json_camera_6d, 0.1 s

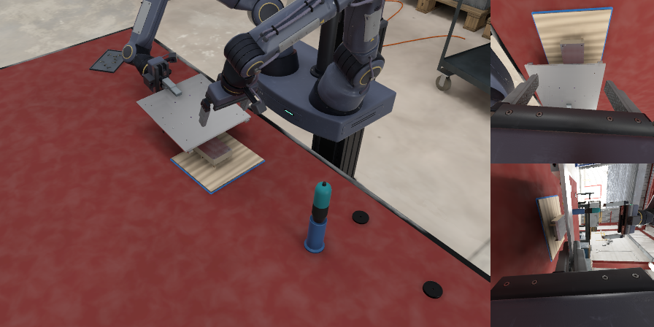R -202 -205 1373, 65 62 -44, 11 -65 -75, 4. L -53 -126 1153, -23 44 87, -83 37 -41, 110. Base. Camera 872, 0 -74 -67
{"right": {"position": [-0.202, -0.205, 1.373], "rotation": [0.755, -0.438, 0.488, 0.108, -0.651, -0.752], "gripper": 0.004}, "left": {"position": [-0.053, -0.126, 1.153], "rotation": [0.503, 0.818, -0.278, -0.832, 0.373, -0.410], "gripper": 0.110}, "base": [0.000, 0.000, 0.000]}

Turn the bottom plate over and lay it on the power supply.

{"right": {"position": [-0.178, -0.174, 1.345], "rotation": [0.752, -0.440, 0.490, 0.093, -0.666, -0.740], "gripper": 0.000}, "left": {"position": [-0.053, -0.126, 1.153], "rotation": [0.503, 0.818, -0.279, -0.832, 0.373, -0.410], "gripper": 0.110}, "base": [0.000, 0.000, 0.000]}
